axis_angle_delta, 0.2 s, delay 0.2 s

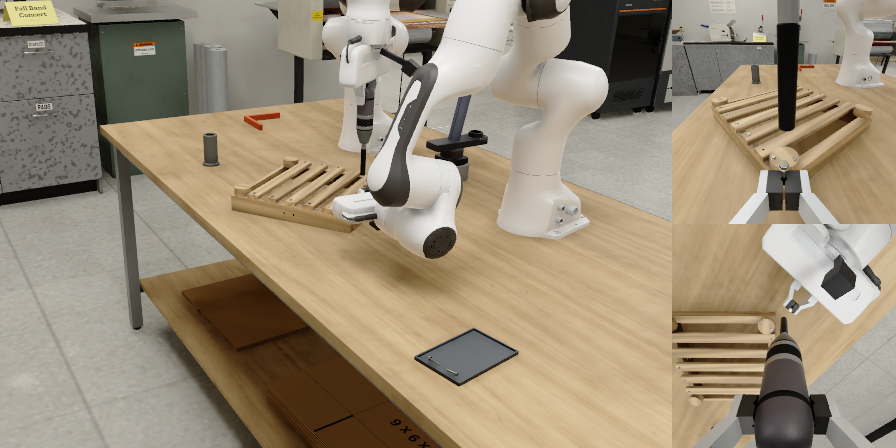R 457 249 322, -1 0 -100, 82 57 0, 35. L 460 272 120, -9 -100 0, -100 9 0, 2. Camera 1286 1488 658, -49 -79 -38, -86 52 3

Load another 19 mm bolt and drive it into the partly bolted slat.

right position: 0.1 0.5 -0.4; rotation: 0.86 0.02 -0.51 0.1; gripper: 0.0
left position: 0.0 0.0 0.0; gripper: 0.0
